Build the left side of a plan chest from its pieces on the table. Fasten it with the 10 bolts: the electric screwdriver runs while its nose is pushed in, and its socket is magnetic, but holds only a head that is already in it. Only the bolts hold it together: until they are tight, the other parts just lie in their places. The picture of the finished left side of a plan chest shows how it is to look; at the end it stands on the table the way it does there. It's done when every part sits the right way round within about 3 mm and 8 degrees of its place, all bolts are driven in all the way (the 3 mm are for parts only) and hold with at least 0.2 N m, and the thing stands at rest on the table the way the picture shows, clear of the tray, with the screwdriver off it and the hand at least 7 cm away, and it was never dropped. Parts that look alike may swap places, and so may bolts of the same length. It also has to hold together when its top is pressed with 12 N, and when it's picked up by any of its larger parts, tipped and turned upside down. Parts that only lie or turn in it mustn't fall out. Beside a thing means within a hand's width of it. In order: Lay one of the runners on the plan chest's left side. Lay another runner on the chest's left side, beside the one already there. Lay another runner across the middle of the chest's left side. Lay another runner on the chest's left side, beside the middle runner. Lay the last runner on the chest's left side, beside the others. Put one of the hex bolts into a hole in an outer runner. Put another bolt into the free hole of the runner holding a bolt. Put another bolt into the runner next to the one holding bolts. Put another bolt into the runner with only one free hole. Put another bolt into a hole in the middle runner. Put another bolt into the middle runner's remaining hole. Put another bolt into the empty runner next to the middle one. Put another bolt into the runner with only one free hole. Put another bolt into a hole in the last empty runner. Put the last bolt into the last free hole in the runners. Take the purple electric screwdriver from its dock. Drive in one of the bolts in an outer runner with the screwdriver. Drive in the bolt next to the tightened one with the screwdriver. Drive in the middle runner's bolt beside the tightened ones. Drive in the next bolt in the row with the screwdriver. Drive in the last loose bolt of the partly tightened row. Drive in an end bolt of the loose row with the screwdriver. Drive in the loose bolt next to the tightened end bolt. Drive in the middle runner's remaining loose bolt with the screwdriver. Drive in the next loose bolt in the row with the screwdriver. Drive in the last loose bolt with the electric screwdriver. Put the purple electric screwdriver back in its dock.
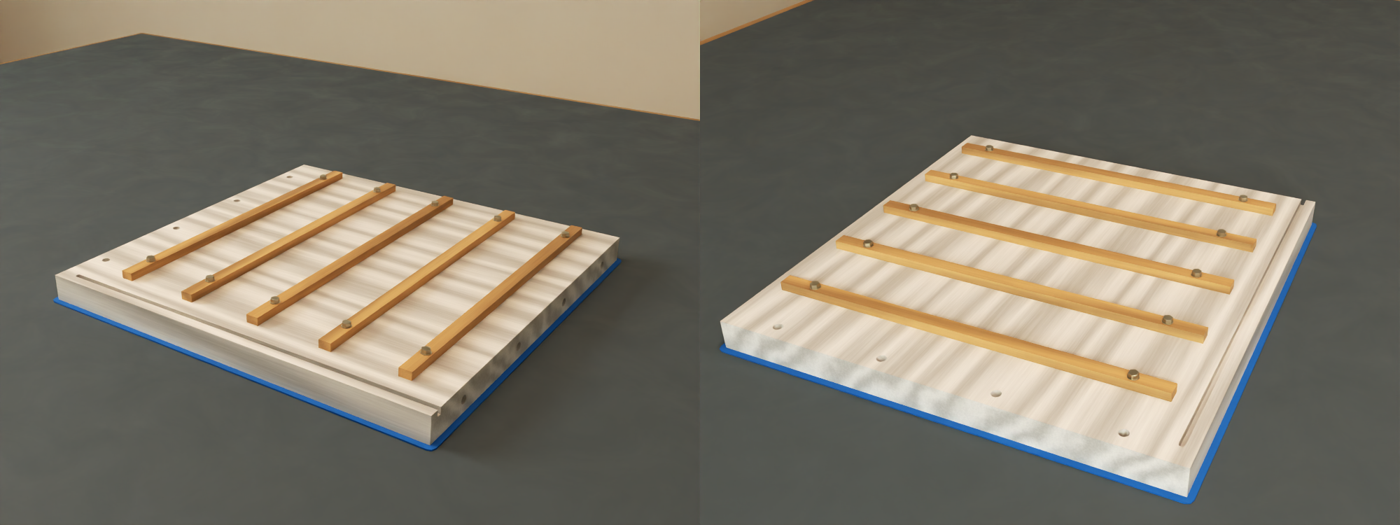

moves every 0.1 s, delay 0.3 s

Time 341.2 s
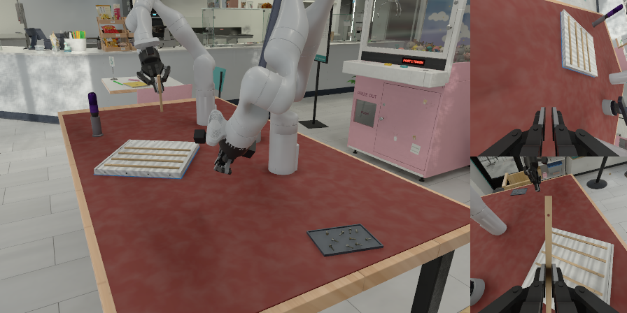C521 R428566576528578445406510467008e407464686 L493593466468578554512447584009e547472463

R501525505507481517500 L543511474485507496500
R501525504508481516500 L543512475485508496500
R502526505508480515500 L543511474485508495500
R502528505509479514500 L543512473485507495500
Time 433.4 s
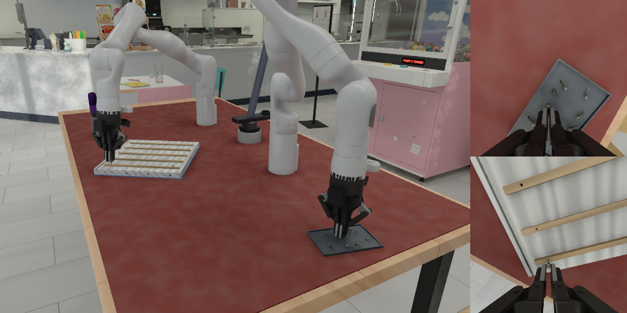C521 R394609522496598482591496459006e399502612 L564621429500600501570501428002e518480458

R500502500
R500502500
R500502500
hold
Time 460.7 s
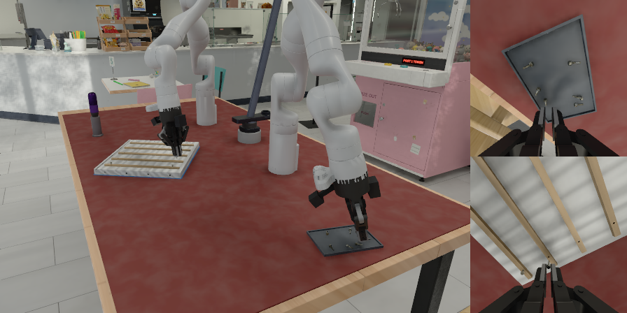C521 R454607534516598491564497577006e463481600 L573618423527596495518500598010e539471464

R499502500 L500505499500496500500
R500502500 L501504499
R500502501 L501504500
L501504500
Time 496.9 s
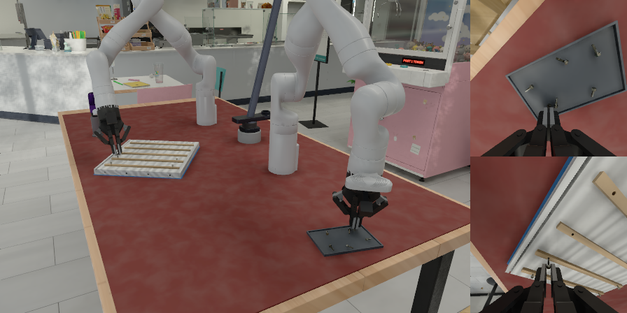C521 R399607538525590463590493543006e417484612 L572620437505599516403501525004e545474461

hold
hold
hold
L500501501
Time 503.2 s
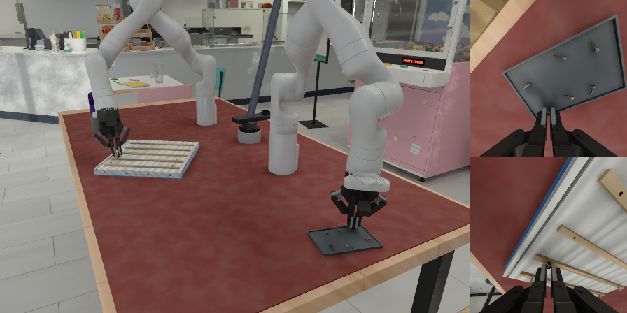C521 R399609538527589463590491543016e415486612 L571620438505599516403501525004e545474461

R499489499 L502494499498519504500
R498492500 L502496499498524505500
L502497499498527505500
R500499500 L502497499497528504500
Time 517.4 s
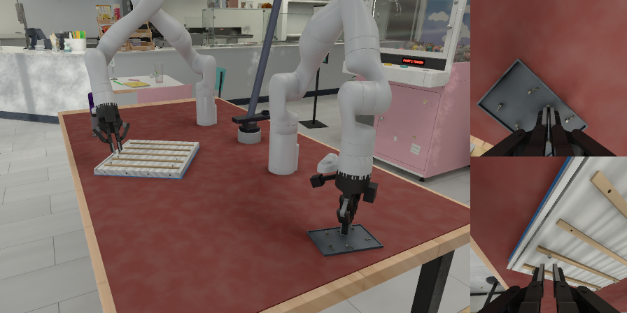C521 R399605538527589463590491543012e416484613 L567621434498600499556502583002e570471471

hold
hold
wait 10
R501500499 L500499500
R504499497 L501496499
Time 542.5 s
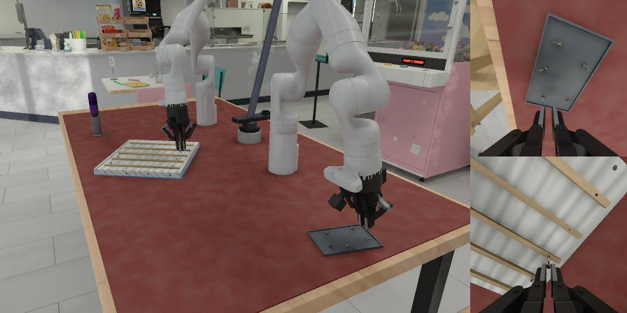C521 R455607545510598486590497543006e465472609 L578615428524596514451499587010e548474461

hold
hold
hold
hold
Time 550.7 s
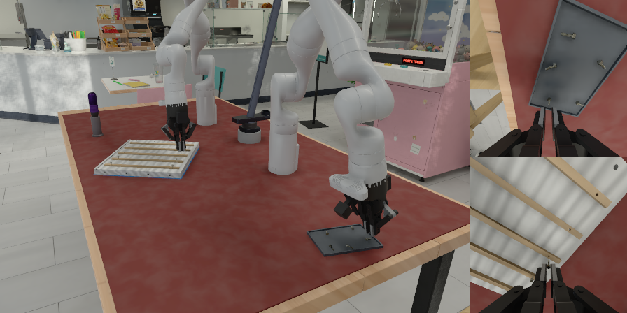C521 R454607546510598484590498543006e464471610 L579618428524596513452500588010e548475460

L500505501
R500501500 L500504501
L500504500
L500503499
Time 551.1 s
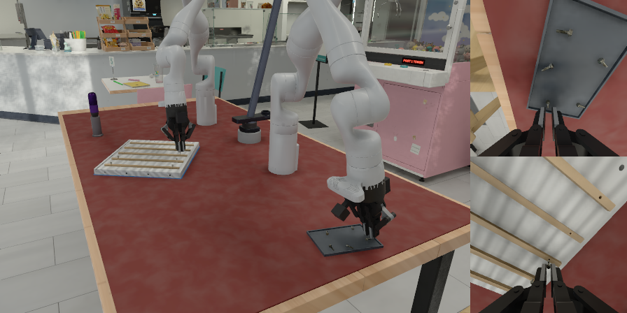C521 R454608547511598481590498543006e462470611 L579619428525596512456501590010e548476459

L500502500500500500490
hold
hold
hold
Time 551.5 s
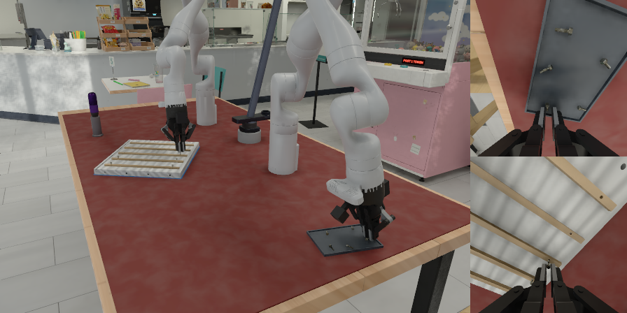C521 R454608547511598481590498543006e462471611 L579621428525596512456501590010e548477459

hold
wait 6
Re506501499
hold
hold
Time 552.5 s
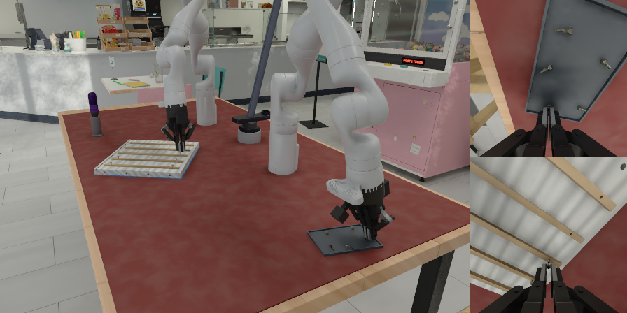C521 R454608547511598481590498543006e462471611 L579621429525596512456501590002e548476459

hold
hold
hold
hold
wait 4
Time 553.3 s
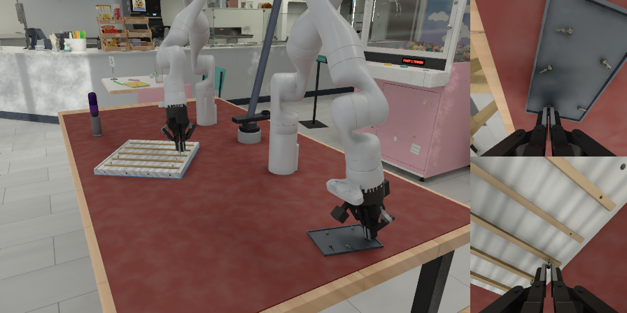C521 R454608547511598481590498543006e463471610 L579621429525596512456501590002e548476459

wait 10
R500500500500500499500
R501500500500500498500
R500501500
R500502500
R499502500
R500502500
R500503500
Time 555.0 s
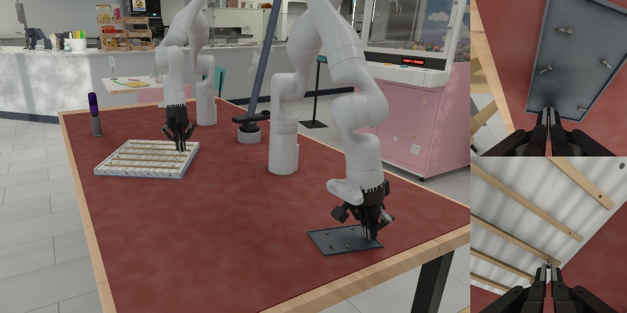C521 R454608547513597481590497543006e462471610 L579621429525596512456501590002e548476459

R500503500
R500502501
R500502501
R500502500
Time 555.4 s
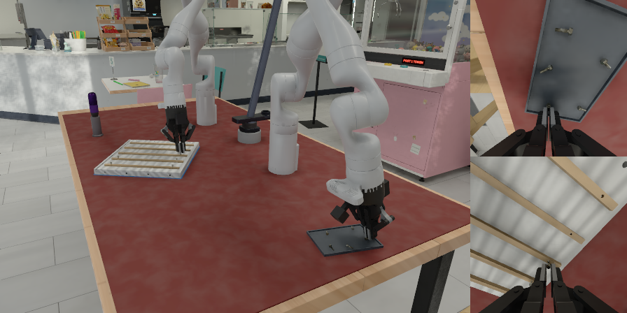C521 R454609547513597481590497543006e461472610 L579621429525596512456501590002e548476459

hold
hold
hold
hold
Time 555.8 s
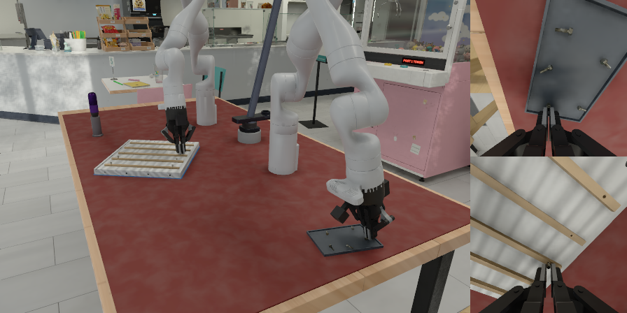C521 R454610547513597481590497543006e461472609 L579621429525596512456501590002e548476459

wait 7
R500500500500500500514 L500499500
R500500500500500500506 L501495499
R500499500 L496489501
R501498499 L486483506
R501493494 L472482512502503502500
R502488485 L462484516506508505500
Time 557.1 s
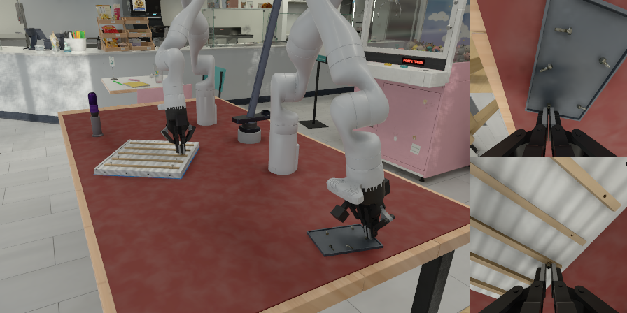C521 R454610547513597481590497543013e461472609 L579620428525596512456501590002e548476459

R502483475497500499500 L457487519509512508500
R504481469494500496500 L456490519511515510500
R504481463491500494500 L456493519512516512500
R504481456489500494500 L453495520512517514500
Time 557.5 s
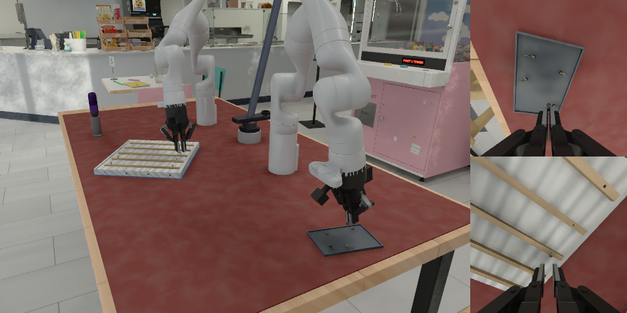C521 R455606542513597480590497543012e463472610 L566612434522597515463494593002e544470465

R505483454488500494500 L451495520511517515500
R505483453488500494500 L452495521510517515500
R503483453488500494500 L454495521510517516500
R503484452488500494500 L454495521509516516500
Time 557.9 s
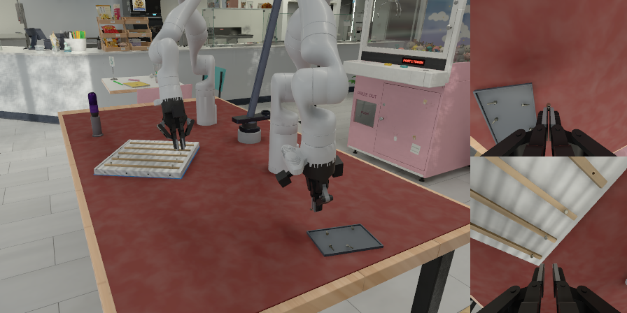C521 R457597523521592466590496543012e456473609 L544608444508596527494473596002e546469467

R503486452488500494500 L453494520509516517500
R505487453488500493500 L453494521508516517500
R505492459490500494500 L455494522507516518500
R505499467494500497500 L456494521507516518500
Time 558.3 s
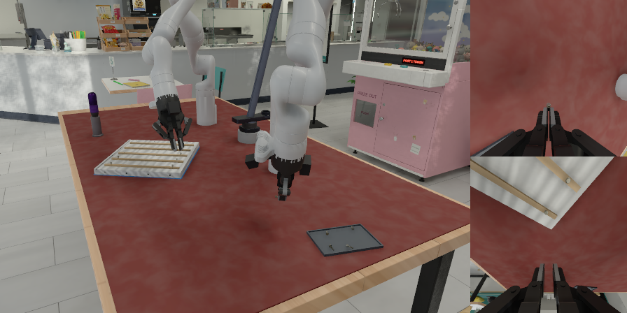C521 R458589503528583451590496544012e449477605 L524605454495592539525463590002e548470465

R505503476497500499500 L457495520507515519500
R504505487 L456495520506515519500
R501505494 L456494522505514520500
L456494522504514520500
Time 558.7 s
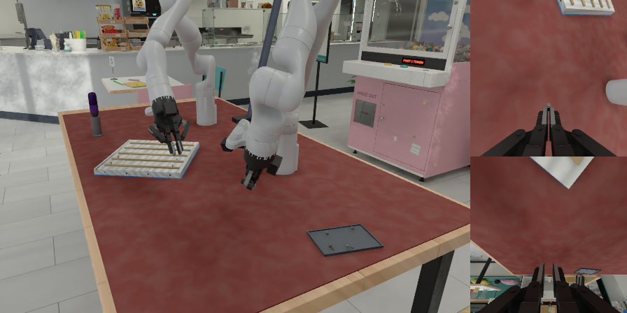C521 R460588489532576444589495545012e445484599 L505602463483585550554465577002e550475461

L457494522503513520500
L457495522503513521500
L456496522503512521500
L456498523502511519500
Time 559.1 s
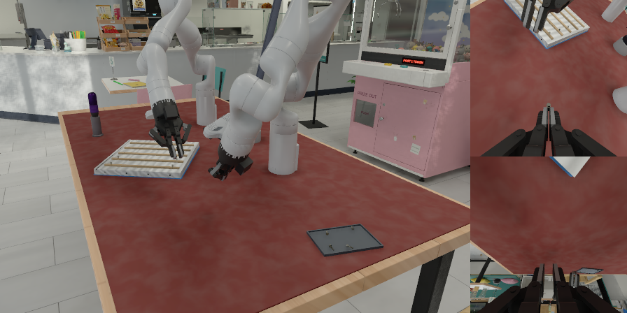C521 R460589488532576444589495545012e445486598 L487600472472575560577480561002e552481454

L458498522501508515500
L464499519501504510500
L473501514
L484503509500500501500
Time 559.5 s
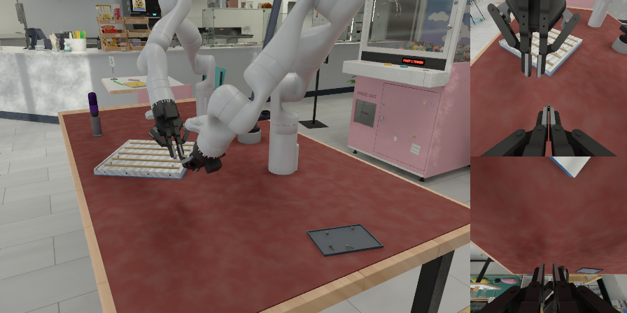C521 R460589488532576443589495545012e445486598 L469598482464565567589501546002e550491446

L493504505
hold
hold
hold
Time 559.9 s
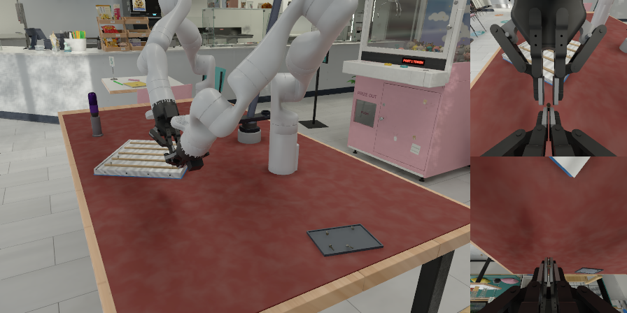C521 R460589488532576443589495545012e445486598 L461599486463563568589504545002e546494444

hold
L500500500
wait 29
R500501499499500499500
R500502498
R500504498
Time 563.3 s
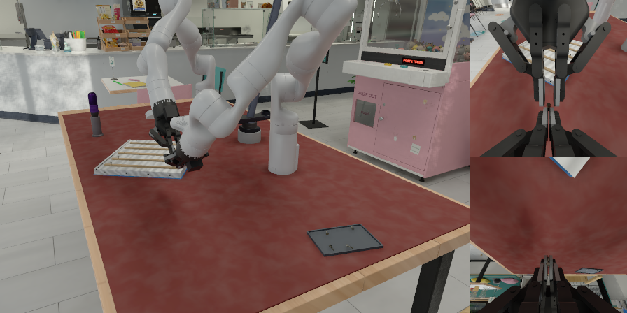C521 R460589488532576443589495545012e445486598 L461599487462563568589504545002e546494444

R502502497
R501502497
R501502497
R501503498
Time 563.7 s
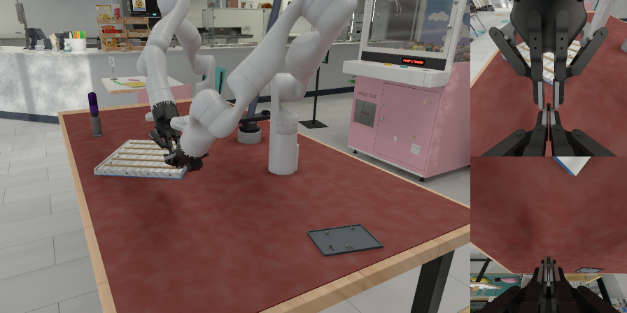C521 R461590487533575443589495545012e444487598 L461599487462563568589504545002e546494444

hold
R501502499499500500488
hold
hold
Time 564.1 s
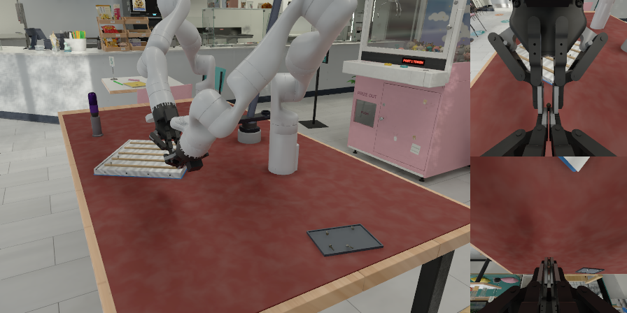C521 R461591486533575443589495545012e444488597 L461599487462563568589504545002e546494444

hold
hold
hold
hold
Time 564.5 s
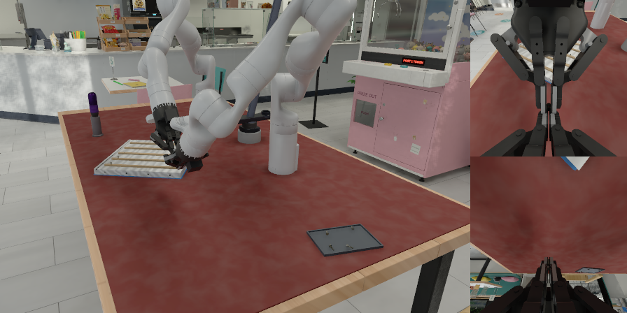C521 R461591486533575442589495545006e444487597 L461599486462563568589504545002e546494444

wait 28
L500499501501500501514
L500499501501500501505
hold
hold
hold
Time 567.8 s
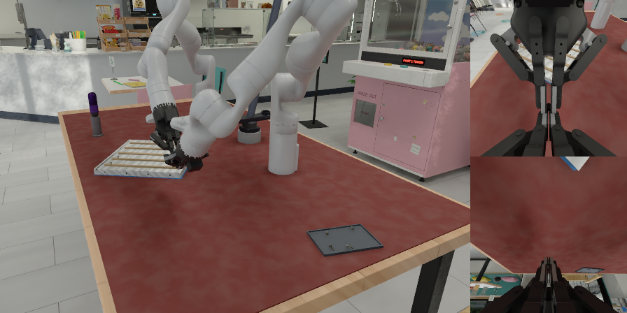C521 R461591486533575442589495545006e444488597 L461599486462563568589505546003e546494444

hold
R502501500 L500499499
R501500503 L502498496
R499500508 L506496492500500500500
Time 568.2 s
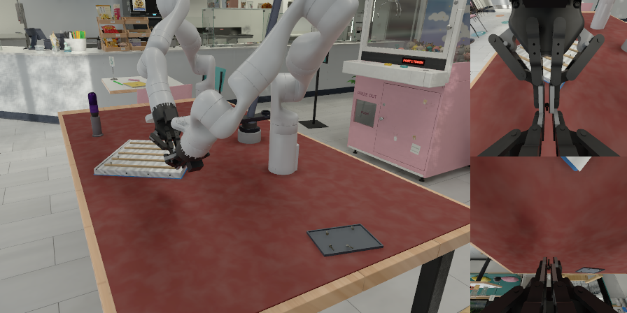C521 R461591486533575442589496545006e444488597 L461599487462563568589505546011e546494444

R490500515 L513492484499500500503
R480498522501500500500 L520488478498500499503
R471500529502500501500 L528485474495500498503
R469503533503500501500 L534484473492501496495
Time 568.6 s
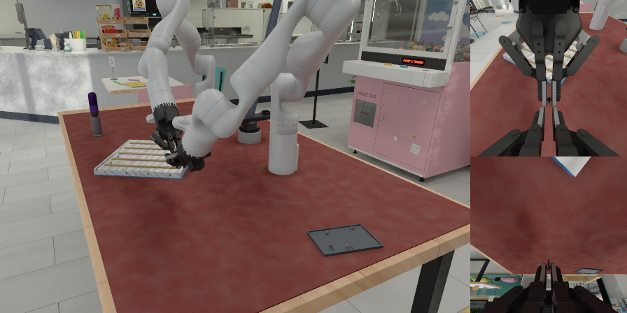C521 R461591488533575442589495545006e443487598 L463598484462563568589505545011e547494444

R467504535504500502500 L540487471488501494500
R465505537505500502500 L543491471486501494500
R466505539505500502500 L545494472485501493500
R467506539505500502500 L544496471485502493500
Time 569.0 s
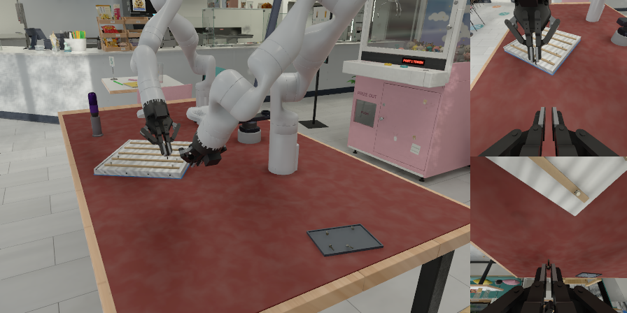C521 R447592503531577445589496545006e435480606 L478591471466572560589506544010e556483454

R468507537505499502500 L543497469485502493500
R467508536505499502500 L543498469485501493500
R464508535504500502500 L542498470485501493500
R464508535504500502500 L542499471485502492500
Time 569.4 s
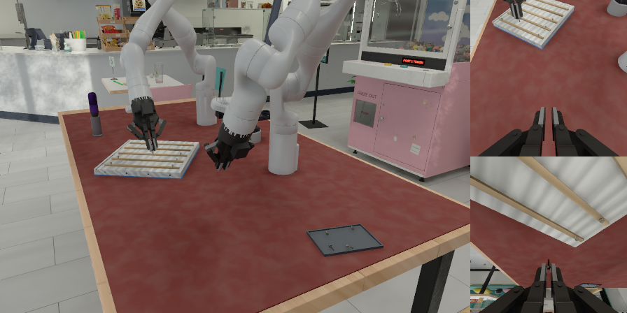C521 R435594517529581449590495544006e430477612 L494590460473585545591507542010e560474464

R465507537504500503500 L543501472485502492500
R466507540505500502500 L543503473485501493500
R466508540505500502500 L544506473485501493500
R468510538504500502500 L542508473485502493500
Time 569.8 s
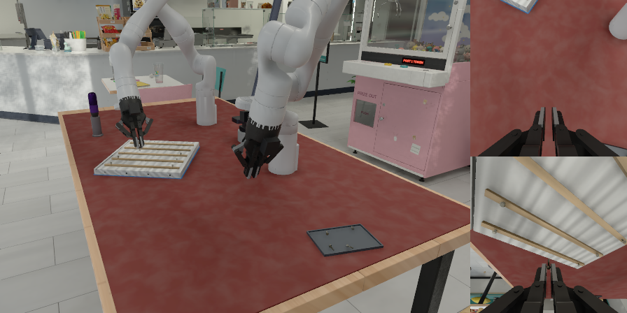C521 R418598534526585455589496544006e423474619 L515590445484596523592506538010e563464477

R474512531 L541510473485501492500
R480514523 L541512473484501492500
R488512512501500500500 L538517473484502492500
R496508504 L536522473485501492500
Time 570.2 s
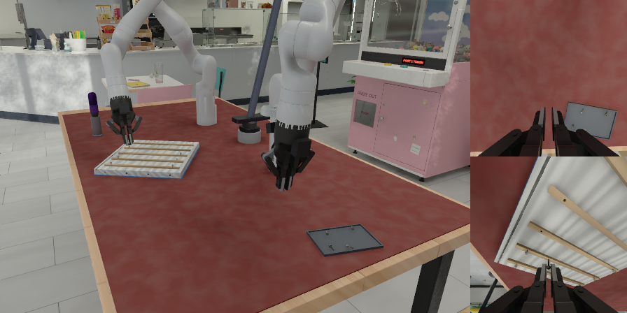C521 R405602550524588459590496544006e417474625 L534594433494600503594505535010e564461484

R499503499 L530527477487501493500
R500502500 L527529481489501494500
L520529486492501496500
L515528491495501498500
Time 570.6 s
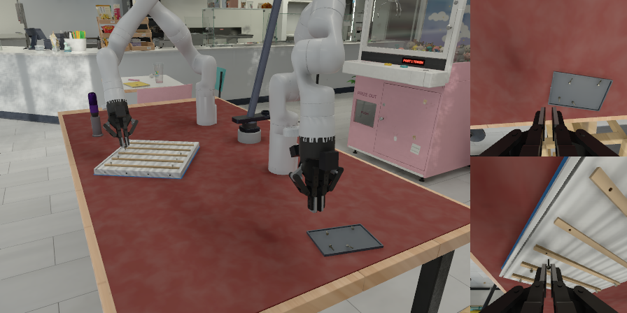C521 R402606553524588460590496544006e414476625 L550603421505598482594501533010e562461482

L509523495
L503516498
L499508498
hold
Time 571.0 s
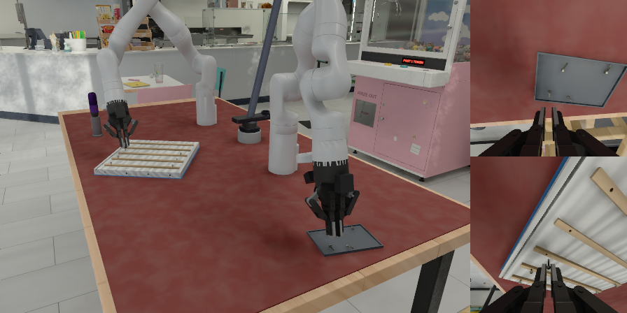C521 R402606553524589460590496544006e414476625 L557614417508596475595501532010e557466474

hold
hold
hold
hold
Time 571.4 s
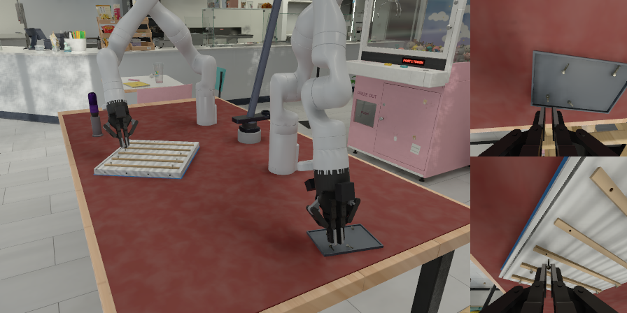C521 R402606553524589460590496544006e414476625 L557616416508596474595501531010e556467472

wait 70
R499500500
R498501501499500500500 L499501500499500500500
R497502501 L499503500499501500500
R497503501499500499500 L499504501
R499502500 L499505501
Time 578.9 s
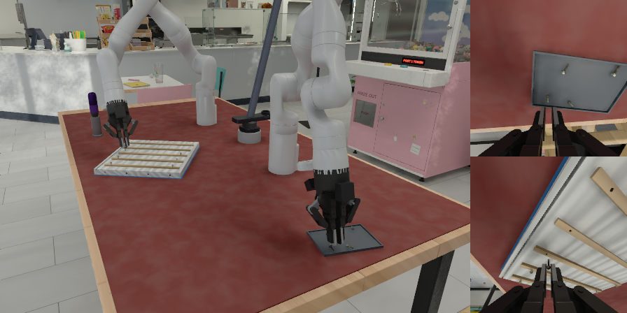C521 R401606553524588460590496544006e413476625 L557617416508596474595501532010e555467471

R499502501 L499505501500501500500
R500502500 L500505500
L500505500
L499505500
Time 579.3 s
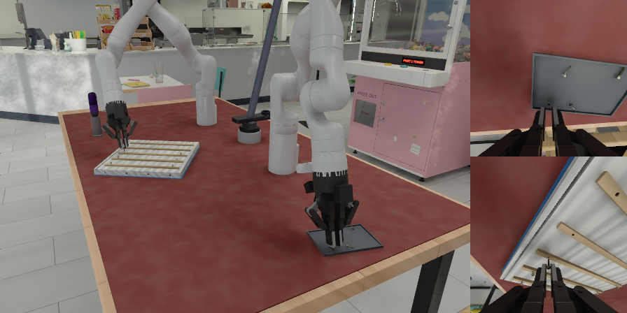C521 R401607553525588459590496544006e412477626 L557618416508596473595501530010e553468470

L500504500
L500503500
L500502500500500500490
hold
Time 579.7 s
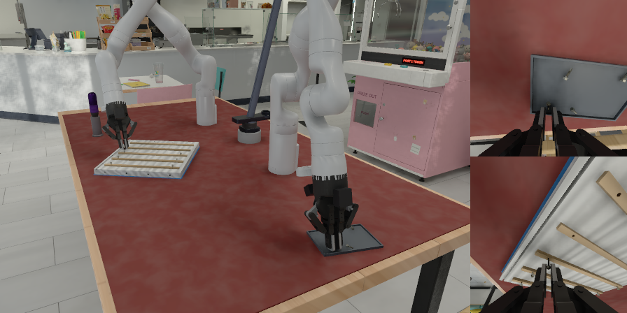C521 R401607553525588459590496544006e411477626 L557621416508596473595501530010e551469468

hold
hold
hold
hold
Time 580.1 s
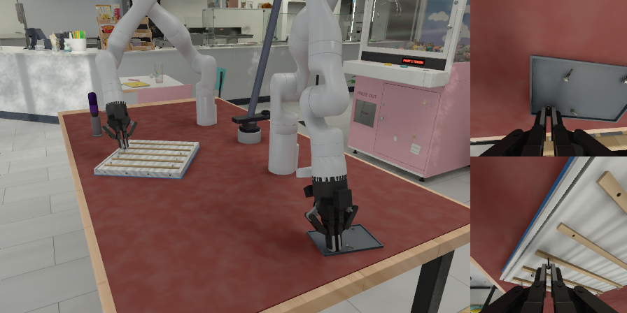C521 R401607553524588459590496544006e411477626 L557621417508596473595501530002e551469468

hold
hold
hold
Le499501499
Le499501499
Le500501499
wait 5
